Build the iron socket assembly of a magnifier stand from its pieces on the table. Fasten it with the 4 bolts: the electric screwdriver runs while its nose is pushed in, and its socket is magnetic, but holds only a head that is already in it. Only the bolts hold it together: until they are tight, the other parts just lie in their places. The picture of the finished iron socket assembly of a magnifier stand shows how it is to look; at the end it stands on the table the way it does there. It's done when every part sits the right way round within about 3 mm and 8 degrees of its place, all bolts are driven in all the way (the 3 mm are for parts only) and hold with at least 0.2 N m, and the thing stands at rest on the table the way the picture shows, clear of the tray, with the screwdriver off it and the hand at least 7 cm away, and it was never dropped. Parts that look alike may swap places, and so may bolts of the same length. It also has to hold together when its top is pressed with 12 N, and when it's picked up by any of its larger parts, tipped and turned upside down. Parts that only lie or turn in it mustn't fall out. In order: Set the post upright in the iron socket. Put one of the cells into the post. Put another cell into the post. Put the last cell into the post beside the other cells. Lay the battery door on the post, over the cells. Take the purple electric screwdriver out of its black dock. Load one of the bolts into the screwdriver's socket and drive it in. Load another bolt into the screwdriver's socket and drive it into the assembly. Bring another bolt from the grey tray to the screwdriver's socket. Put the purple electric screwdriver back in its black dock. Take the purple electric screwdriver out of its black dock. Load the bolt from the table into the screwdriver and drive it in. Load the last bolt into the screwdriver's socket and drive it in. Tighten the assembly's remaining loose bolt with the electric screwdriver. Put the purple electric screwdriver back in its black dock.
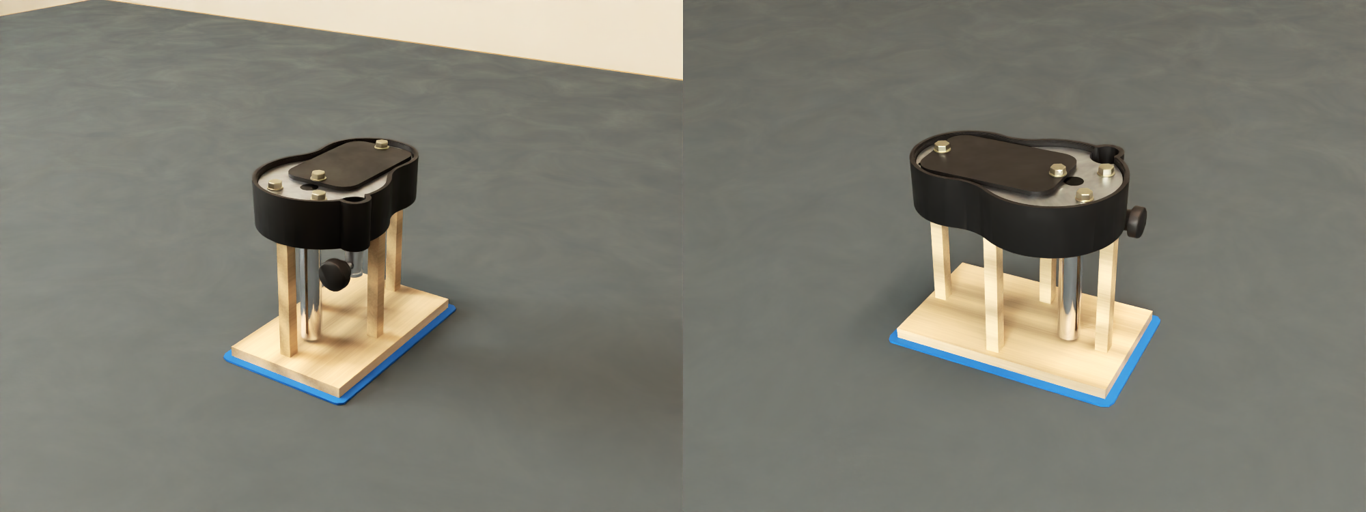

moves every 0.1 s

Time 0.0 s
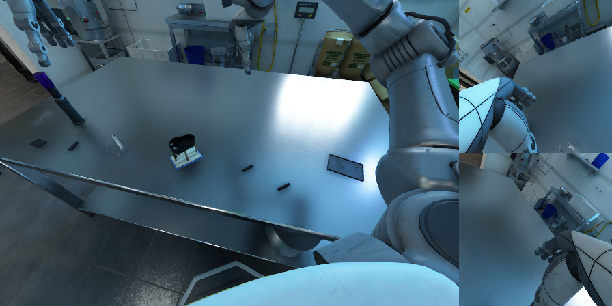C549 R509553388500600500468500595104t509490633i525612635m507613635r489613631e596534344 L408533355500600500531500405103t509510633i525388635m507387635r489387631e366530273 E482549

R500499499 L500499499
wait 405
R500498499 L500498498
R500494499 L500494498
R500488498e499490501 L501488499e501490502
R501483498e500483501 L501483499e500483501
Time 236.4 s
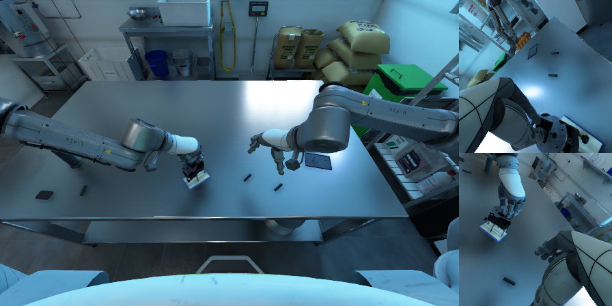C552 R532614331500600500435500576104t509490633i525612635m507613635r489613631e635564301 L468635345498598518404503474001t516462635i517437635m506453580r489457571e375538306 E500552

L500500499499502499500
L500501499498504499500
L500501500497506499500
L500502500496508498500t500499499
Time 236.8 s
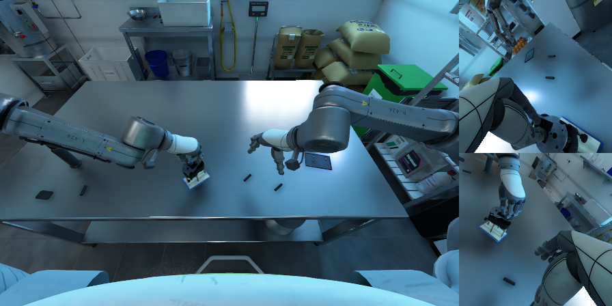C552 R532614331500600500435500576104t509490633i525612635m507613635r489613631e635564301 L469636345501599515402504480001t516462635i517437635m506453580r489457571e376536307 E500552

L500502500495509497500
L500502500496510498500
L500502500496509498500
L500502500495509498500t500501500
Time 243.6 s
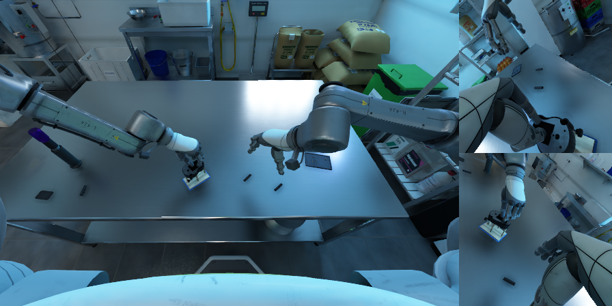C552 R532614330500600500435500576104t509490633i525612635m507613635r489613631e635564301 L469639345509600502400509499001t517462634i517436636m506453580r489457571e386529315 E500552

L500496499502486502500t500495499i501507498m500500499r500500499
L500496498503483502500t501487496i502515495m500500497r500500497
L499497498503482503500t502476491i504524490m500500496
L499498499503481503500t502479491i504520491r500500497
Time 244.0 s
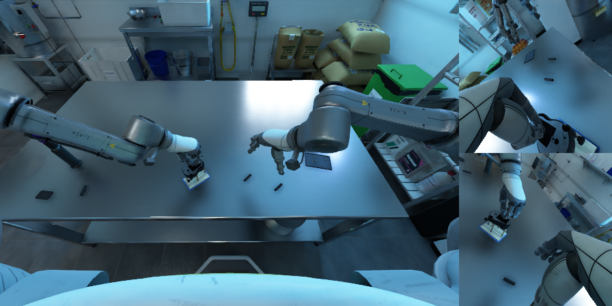C552 R532614331500600500435500576104t509490633i525612635m507613635r489613631e635564301 L469638345504600507404506474000t518456633i519445634m507453577r489457569e378536309 E500552

L500498499503481502500t503475488i505524487m500500497r500500497
L500498499503482502500t502476489i503523488m500500497r500500497
L500499499503485502500t504468483i507530482m500500497r500500497
L500502500502489502500t504466481i507532480m500500497r500499497
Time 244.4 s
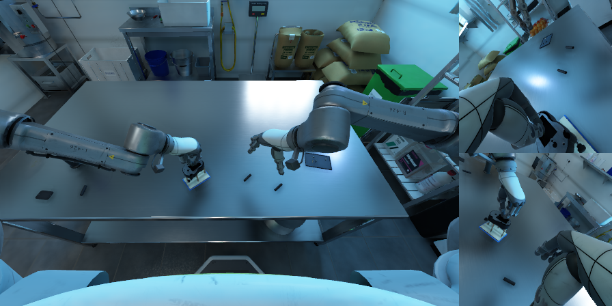C552 R532614331500600500435500576104t509490633i525612635m507613635r489613631e635564301 L468638345499599510413504451000t518455633i518446633m507453573r489456565e373546304 E500552

L500504500502494501500t504466481i507532479m500500497r500499497
L501506499501497500500t504466481m500500497r500499497
L501506499t504466481i507533479m500500497
L500505499t504466481m500500497r500499498
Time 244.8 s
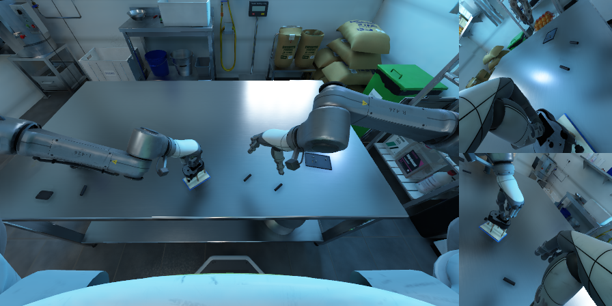C552 R532614331500600500435500576104t509490633i525612635m507613635r489613631e635564301 L468640345498599511415504448000t518455632i519446633m507452570r489455562e372551304 E500552

L500504498t504465481m500499498r500499499
L502503497t504465481m500499498r500498499
L503502497t504465481
L503500497t504465481i507534479
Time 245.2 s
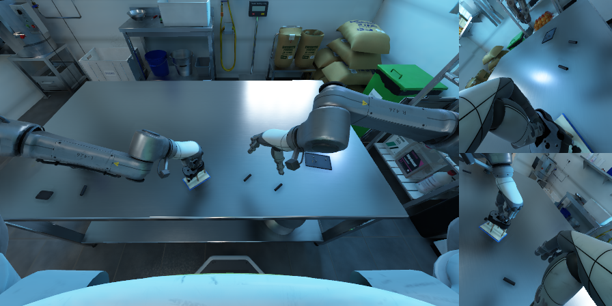C552 R532614331500600500435500576104t509490633i525612635m507613635r489613631e635564301 L469642345498599511415504448000t518455633i519445634m507451568r489453560e373552304 E500552

L503499497t504465481
L503499497t504465480i507534478
L503500498t504465480i507535478
L503500497t505464480
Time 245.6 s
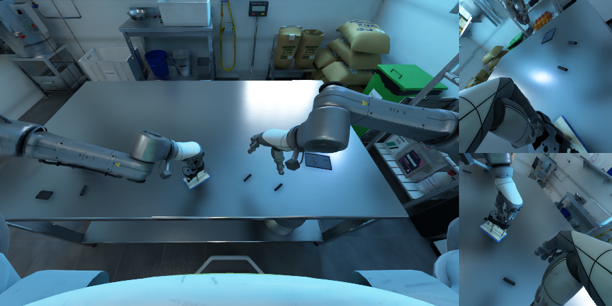C552 R532614331500600500435500576104t509490633i525612635m507613635r489613631e635564301 L470642344498599511415504448000t518455633i519446634m507451567r489453560e373553305 E500552

L503499497t504464480
L503499496t505464480
L504499496t505464480
L504499496t505464480
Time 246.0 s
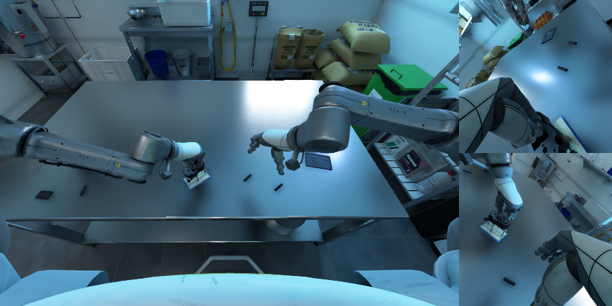C552 R532614330500600500435500576104t509490633i525612635m507613635r489613631e635564301 L471642344497599511415504447000t518455633i518446634m507451567r489453560e374553305 E500552

Lt505463480
Lt505463480
L503499497t505463480
L501499497t505463479
L499498499t505463479i508535477
L498497500t505463479
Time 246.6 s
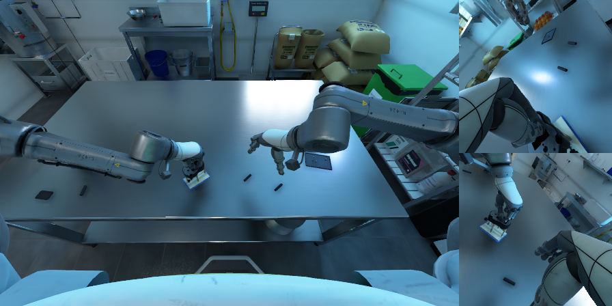C552 R532614330500600500435500576104t509490633i525612635m507613635r489613631e635564301 L470641344498599511415504448000t518455633i518446634m507451567r489453560e373553304 E500552

L498495500t505463479
L498491501t505463479
L497487501t505463479
L497486500t505463479e500484501
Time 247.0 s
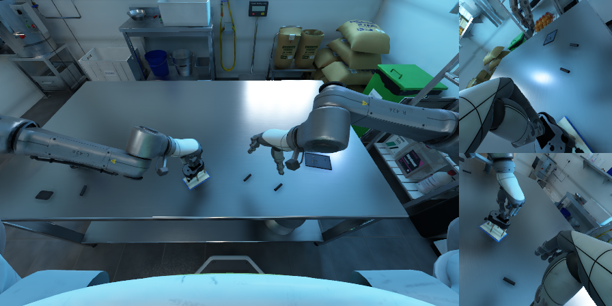C552 R532614331500600500435500576104t509490633i525612635m507613635r489613631e635565301 L469637345498599511415504448000t518455633i518446634m507451567r489453560e372550304 E500552

L498488499t505463479
L499491499t505463479
Lt505463479
Lt505463479
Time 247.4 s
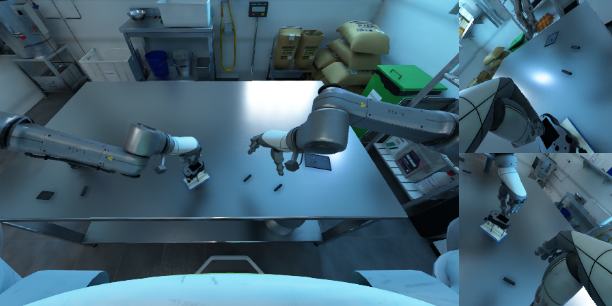C552 R532615331500600500435500576104t509490633i525612635m507613635r489613631e635565301 L469635345498599511415504448000t518455633i518446634m507451567r489453560e372547304 E500552

Lt505463479
Lt505463479
Lt505463479
Lt505463479
Lt505463479
Lt505463479
L500499499t505463479
Lt505463479
Lt505463479
Lt505463479
Lt505463479
Lt505463479
Lt505463479
Lt505463479
Lt505463479
Lt505463479
Lt505463479
Lt505463479
Lt505463479
Lt505463479
Lt505463479
Lt505463479
Lt505463479
Lt505463479
Lt505463479
Lt505463479
Lt505463479
Lt505463479
Lt505463479
Lt505463479
Lt505463479
Lt505463479
Lt505463479
Lt505463479
Lt505463479
Lt505463479
Lt505463479
Lt505463479
Lt505463479
Lt505463479
Lt505463479
Lt505463479
Lt505463479
Lt505463479
Lt505463479
Lt505463479
Lt505463479
Lt505463479
Lt505463479
Lt505463479
L500502500t505463479
L500504500t505463479
L501507500t505463479
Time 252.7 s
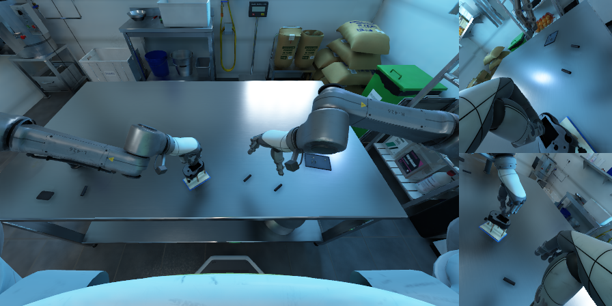C552 R532615331500600500435500576104t509490633i525612635m507613635r489613631e635565301 L469637345498599511415504448000t518455633i518446634m507451567r489453560e372547304 E500552

L501508501501500501500t505463479
L501508501t505463479
L501508500t505463479
L501507499t505463479
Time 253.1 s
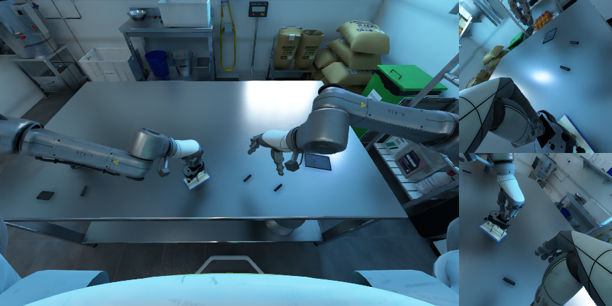C552 R532615331500600500435500576104t509490633i525612635m507613635r489613631e635565301 L469641346497599512415503448000t518455633i518446634m507451567r489453560e373551305 E500552

L501505499t505463479
L501504498t505463479
L501503497t505463479
L502501496t505463479
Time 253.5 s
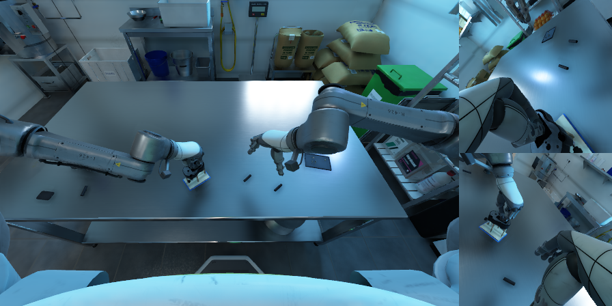C552 R532615331500600500435500576104t509490633i525612635m507613635r489613631e635565301 L469643345497599512415503448000t518455633i518446634m507451567r489453560e373553305 E500552

L502500496t505463479
L502499496t505463479
L503499497t505463479
L502499497t505463479
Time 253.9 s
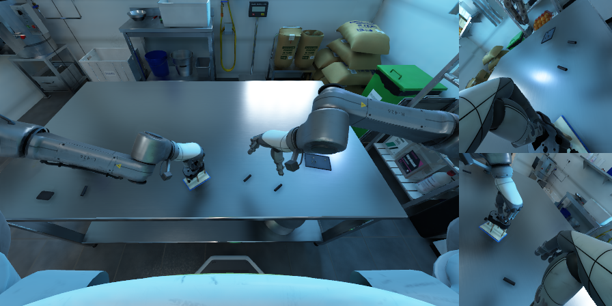C552 R532615331500600500435500576104t509490633i525612635m507613635r489613631e635565301 L470643344497599512415504448000t518455633i518446634m507451567r489453560e374554305 E500552

L501499496t505463479
L501499495t505463479
L501500495t505463479
L501500495t505463479
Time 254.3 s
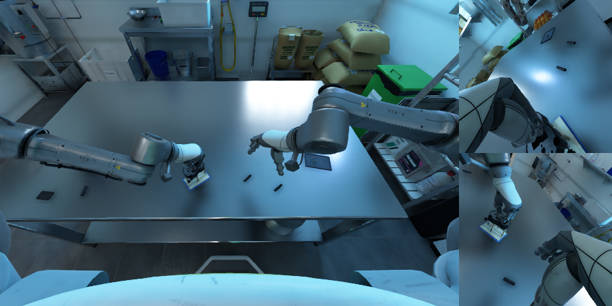C552 R532615330500600500435500576104t509490633i525612635m507613635r489613631e635565301 L470643343497599512415504448000t518455633i518446634m507451567r489453560e373554305 E500552

L502499495t505463479
Lt505463479
L502500495t505463479
Lt505463479
Lt505463479
Lt505463479
Lt505464479
Lt505464479
Lt505463479
Lt505464479
Lt505464479
Lt505464479
Lt505464479
Lt505464479
Lt505464479
Lt505464479
Lt505464479
Lt505464479
Lt505464479
Lt505464479
Lt505464479
Lt505464479
Lt505464479
Lt505464479
Lt505464479
Lt505464479
Lt505464479
Lt505464479
Lt505464479
Lt505464479
Lt505464479
Lt505464479
Lt505464479
Lt505464479
Lt505464479
Lt505464479
Lt505464479
Lt505464479
Lt505464479
Lt505464479
Lt505464479
Lt505464479
Lt505464479
Lt505464479
Lt505464479
Lt505464479
Lt505464479
Lt505464479
Lt505464479
Lt505464479
Lt505464479
Lt505464479
Lt505464479
Lt505464479
Lt505464479
Lt505464479
Lt505464479
Lt505464479
L502500496t505464479
L501500497t505464479
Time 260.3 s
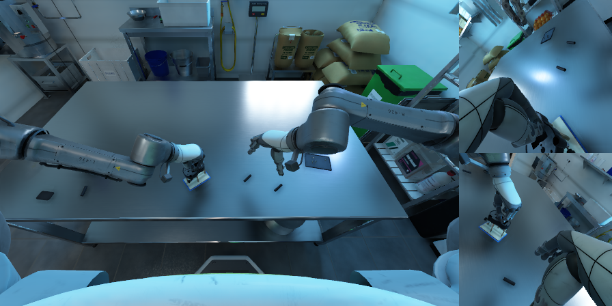C552 R532615330500600500435500576104t509490633i525612635m507613635r489613631e635565300 L470643343497599512415504447000t518455633i518445634m507451567r489453560e373555304 E500552

L500500498t505464479
L499500499t505464479
L499499501t505464479
L498496502t505464479
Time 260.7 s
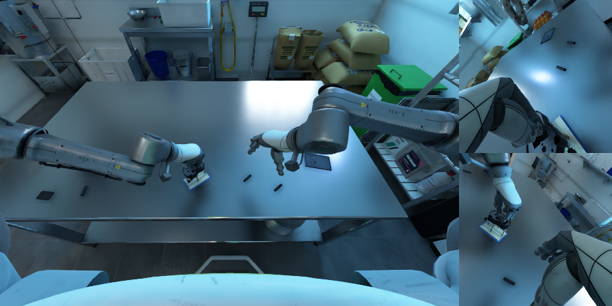C552 R532615331500600500435500576104t509490633i525612635m507613635r489613631e635565301 L470642343497599512415504448000t518453633i518446634m507451567r489453560e373554304 E500552

L497493503t505464479
L497489502t505465480i508535478
L498486501t505465480
L499486500t505465480
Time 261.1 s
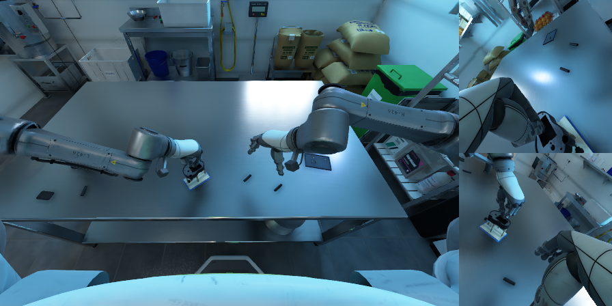C552 R532615331500600500435500576104t509490633i525612635m507613635r489613631e635565301 L469638344497599512415504448000t518453632i518446635m507451567r489453560e372550304 E500552

L499489499t504466480i508536477
L499493499t504466480
Lt504466480
Lt504466480
Lt504466480
Lt504466480
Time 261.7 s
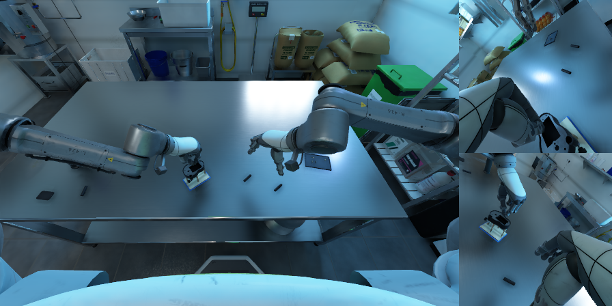C552 R532615331500600500435500576104t509490633i525612635m507613635r489613631e635565301 L469636344497599512415504448000t518453632i518446635m507451567r489453560e372548304 E500552

Lt504466480
Lt504466480
Lt504466480
Lt504466480
Lt504466480
Lt504466480
Lt504466480
Lt504466480
Lt504466480
Lt504466480
Lt504466480
Lt504466480
Lt504466480
Lt504466480
Lt504466480
Lt504466480
Lt504466480
Lt504466480
Lt504466480
Lt504466480
Lt504466480
Lt504466480
Lt504466480
Lt504466480
Lt504466480
Lt504466480
Lt504466480
Lt504466480
Lt504466480
Lt504466480
Lt504466480
Lt504466480
Lt504466480
Lt504466480
Lt504466480
Lt504466480
Lt504466480
Lt504466480
Lt504466480
Lt504466480
Lt504466480
Lt504466480
Lt504466480
Lt504466480
Lt504466480
Lt504466480
Lt504466480
Lt504466480
Lt504466480
Lt504466480
Lt504466480
Lt504466480
Lt504466480
Lt504466480
Lt504466480
Lt504466480
Lt504466480
Lt504466480
Lt504466480
Lt504466480
Lt504466480
Lt504466480
Lt504466480
Lt504466480
Lt504466480
Lt504466480
Lt504466480
Lt504466480
Lt504466480
Lt504466480
Lt504466480
Lt504466480
Lt504466480
Lt504466480
Lt504466480
Lt504466480
Lt504466480
Lt504466480
Lt504466480
Lt504466480
Lt504466480
Lt504466480
Lt504466480
Lt504466480
Lt504466480
Lt504466480
Lt504466480
Lt504466480
Lt504466480
Lt504466480
Lt504466480
Lt504466480
Lt504466480
Lt504466480
Lt504466480
Lt504466480
Lt504466480
Lt504466480
Lt504466480
Lt504466480
Lt504466480
Lt504466480
Lt504466480
Lt504466480
Lt504466480
Lt504466480
Lt504466480
Lt504466480
Lt504466480
Lt504466480
Lt504466480
Lt504466480
Lt504466480
Lt504466480
Lt504466480
Lt504466480
Lt504466480
Lt504466480
Lt504466480
Lt504466480
Lt504466480
Lt504466480
Lt504466480
Lt504466480
Lt504466480
Lt504466480
Lt504466480
Lt504466480
Lt504466480
Lt504466480
Lt504466480
Lt504466480
Lt504466480
Lt504466480
Lt504466480
Lt504466480
Lt504466480
Lt504466480
Lt504466480
Lt504466480
Lt504466480
Lt504466480
Lt504466480
Lt504466480
Lt504466480
Lt504466480
Lt504466480
Lt504466480
Lt504466480
Lt504466480
Lt504466480
Lt504466480
Lt504466480
Lt504466480
Lt504466480
Lt504466480
Lt504466480
Lt504466480
Lt504466480
Lt504466480
Lt504466480
Lt504466480
Lt504466480
Lt504466480
Lt504466480
Lt504466480
Lt504466480
Lt504466480
Lt504466480
Lt504466480
Lt504466480
Lt504466480
Lt504466480
Lt504466480
Lt504466480
Lt504466480
Lt504466480
Lt504466480
Lt504466480
Lt504466480
Lt504466480
Lt504466480
Lt504466480
Lt504466480
Lt504466480
Lt504466480
Lt504466480
Lt504466480
Lt504466480
Lt504466480
Lt504466480
Lt504466480
Lt504466480
Lt504466480
Lt504466480
L496498499t504466480
L487495497499499500500t504466480
L475491495499497499500t504466480e486484482
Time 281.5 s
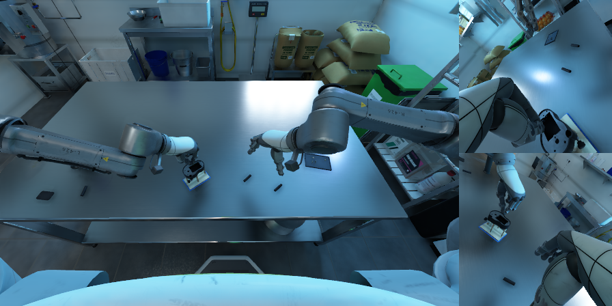C552 R532615330500600500435500576104t509490633i525612635m507613635r489613631e635565301 L465634344497599511415503447000t518453632i518446635m507451567r489453560e370546301 E500552

L463486493499495499500t504466480
L455485491498494499500t504466480
L454486489497494498500t504466480
L453487490498494499500t504466480
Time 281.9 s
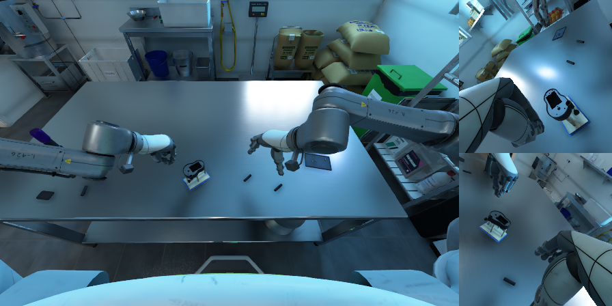C552 R532615331500600500435500576104t509490633i525612635m507613635r489613631e635565301 L446628340499600508421504439000t518453632i518446635m507451567r489453560e360537286 E500552

L453486490498494499500t504466480
L454486491497494499500t504466480
L454486492497494500500t504466480
L454486492498494500500t504466480
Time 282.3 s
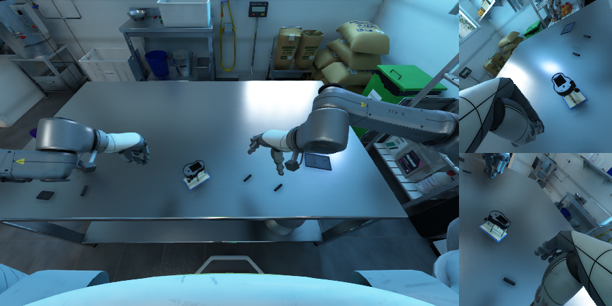C552 R532615331500600500435500576104t509490633i525612635m507613635r489613631e635565301 L425622336499600505426503432000t518453632i518446635m507451567r489453560e355526267 E500552

L453485491498493500500t504466480
L453486491497493500500t504466480e495489461
L454486491497494500500t504466480
L459487490497495501500t504466480
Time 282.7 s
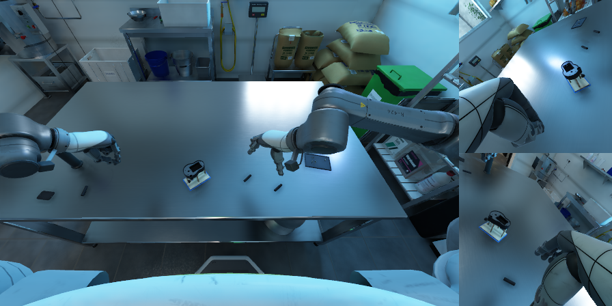C552 R532615331500600500435500576104t509490633i525612635m507613635r489613631e635565301 L405617333501600502433502425000t518453632i518446635m507451567r489453560e353521249 E500552

L468489493498496501500t504466480
L479493496498497501500t504466480
L491496498t504466480
Lt504466480
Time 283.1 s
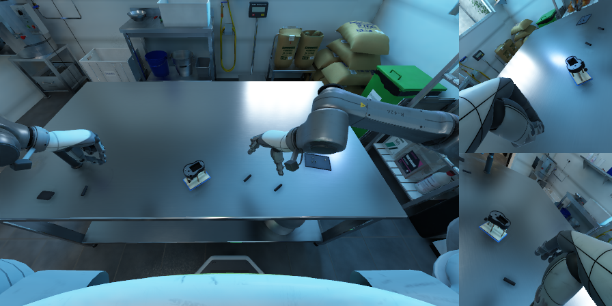C552 R532615331500600500435500576104t509490633i525612635m507613635r489613631e635565301 L397615331501600501436501423000t518453632i518446635m507451567r489453560e352521241 E500552

Lt504466480
Lt504466480
Lt504466480
R500500498499501501500 Lt504466480
R500502498496503501500 Lt504466480
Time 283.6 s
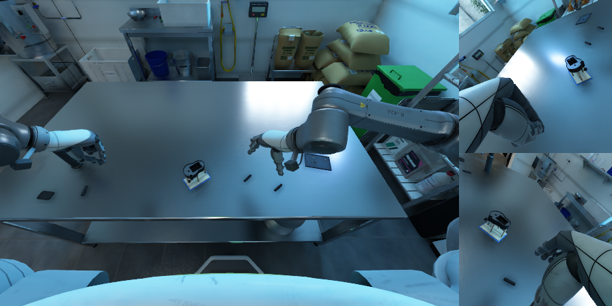C552 R532615331500600500436500576104t509490633i525612635m507613635r489613631e635565301 L397615331500600500436500423000t518453632i518446635m507451567r489453560e352521241 E500552

R500505496492507502500e497498504 Lt504466480
R499508494487512503500e495496507 Lt504466480
R499509493483517503500e493496509 Lt504466480
R499511493480522502500e491496511 Lt504466480
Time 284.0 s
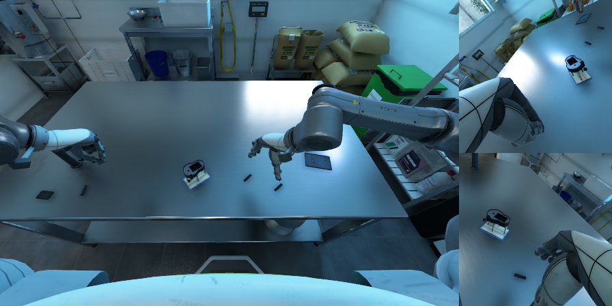C552 R531618328494598482449513585104t509490633i525612635m507613635r489613631e633564304 L397614331500600500436500423000t518453632i518446635m507451567r489453560e352521240 E500552

R498513492478526501500e489495512 Lt504466480
R499514492475531500500e488494514 Lt504466480e500497505
R500514493474535498500e487492515 Lt504466480
R502514494474539495500e486492516 Lt504466480
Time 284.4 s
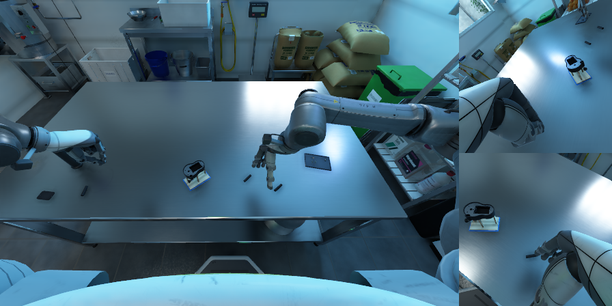C552 R530624324479586453491546588104t509490633i525612635m507613635r489613631e629562309 L397615331500600500436500423000t518453632i518446635m507451567r489453560e352521241 E500552

R504513496475542491500e484489517 Lt504466480
R507513498476545487500e483489517 Lt504466480
R509512500478546484500e482487516 Lt504466480
R512512502481547481500e482487516 Lt504466480e500498504
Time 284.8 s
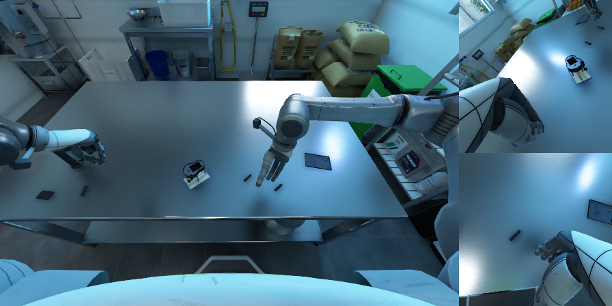C552 R531630322457572446551569552104t509490633i525612635m506613635r489613631e622557316 L397615331500600500436500423000t518453632i518446635m507451567r489453560e352521241 E500552

R515510504484547478500e482486515 Lt504466480
R517508505486545476500e482487515 Lt504466480e500503501
R519505506489543474500e482485514 Lt504466480
R521504506491540474500e483487512 Lt504466480e500502502
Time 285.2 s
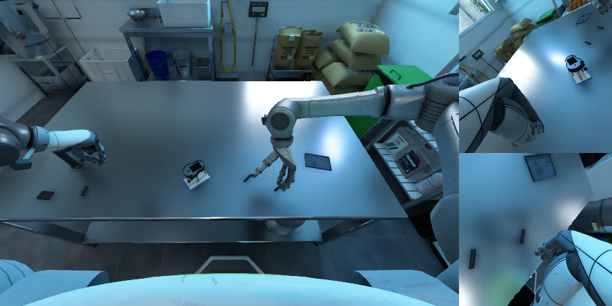C552 R538633326451579463587548488104t509490633i525612635m506613635r489613631e615550321 L397614331500600500436500423000t518453632i518446635m507451567r489453560e352521240 E500552

R521500507494537474500e484487510 Lt504466480
R520498507496533475500e485487509 Lt504466480e500497505
R518498505497528477500 Lt504466480
R515496504498524480500e488492506 Lt504466480
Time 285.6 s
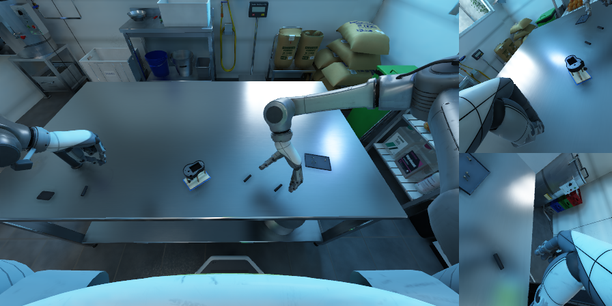C552 R547634329469592478580513441104t509490633i525612635m506613635r489613631e609546325 L397615331500600500436500423000t518453632i518446635m507451567r489453560e352521241 E500552

R512494504499519484500 Lt504466480e500500503
R510495502499514488500 Lt504466480
R507497501500509492500 Lt504466480
R504501500500504496500 Lt504466480
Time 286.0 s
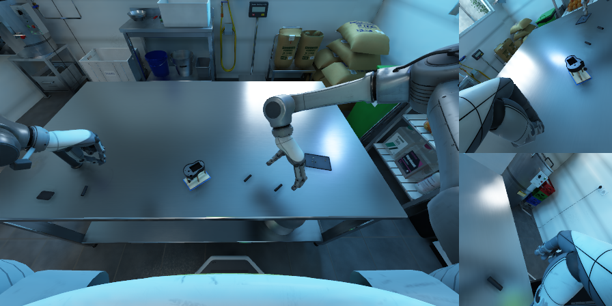C552 R552633331482597483565498424104t509490633i525612635m506613635r489613631e607542326 L397615331500600500436500423000t518453632i518446635m507451567r489453560e353521241 E500552

R502499500 Lt504466480
R501499499500500500500 Lt504466480
Lt504466480
Lt504466480
Lt504466480
Ri499500500m500496500 Lt504466480
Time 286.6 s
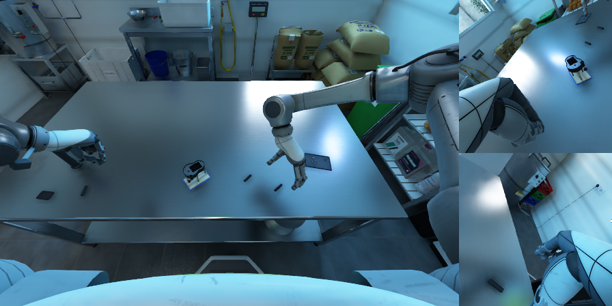C552 R552632331483597483564497424104t509490633i525612635m506613635r489613631e606542326 L397614331500600500436500423000t518453632i518446635m507451567r489453560e352521240 E500552

Ri497500500m499475496r499483501 Lt504466480
Ri494500500m499446477r499454491 Lt504466480
Ri493500499m500443458r500434460 Lt504466480
Rm501465454r501450443 Lt504466480
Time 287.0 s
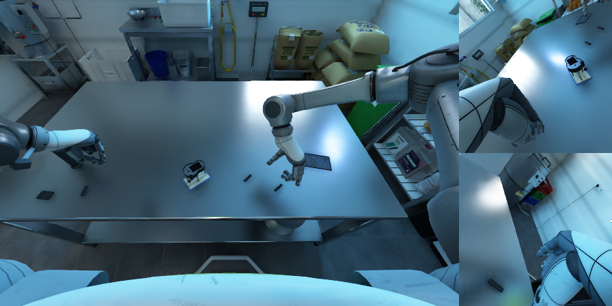C552 R552632331483597483564497424076t509490633i518612634m505553604r488552607e606542326 L397614331500600500436500423000t518453632i518446635m507451567r489453560e352521240 E500552

Rm501487471r502479452 Lt504466480
Lt504466480
Rm500498494 Lt504466480
Rr500500498 Lt504466480
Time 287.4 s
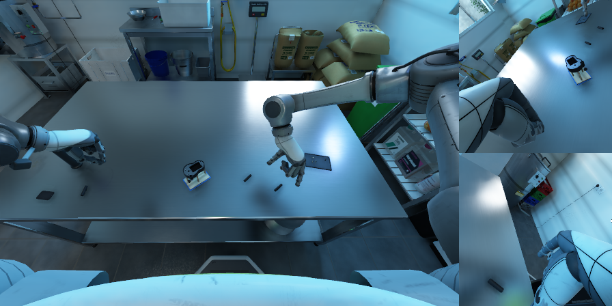C552 R552632331483597483565497424073t509490633i517612634m506547582r490544572e606542326 L397614331500600500436500423000t518453632i518446635m507451567r489453560e352521240 E500552

Lt504466480
Lt504466480
Lt504466480
Lt504466480
Lt504466480
R501500499t500502501i499498501 Lt504466480
R501502499 Lt504466480
R501504499t501504501i500493502 Lt504466480
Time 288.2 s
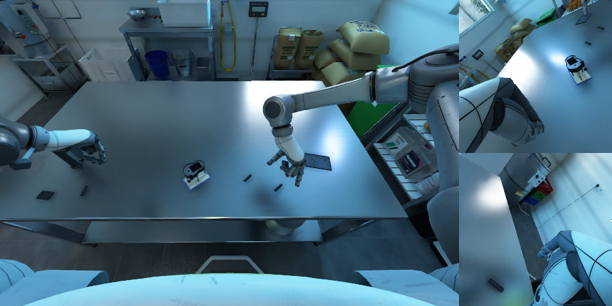C552 R552633331483597483565497424072t509491633i516611634m506547580r489544571e606542326 L397614331500600500436500423000t518453632i518446635m507451567r489453560e352521240 E500552

R501506499i500494501 Lt504466480
R501507499t501505500i500494500 Lt504466480
R500508499t501507500i500496500 Lt504466480
R500508499t501507500i500496500 Lt504466480
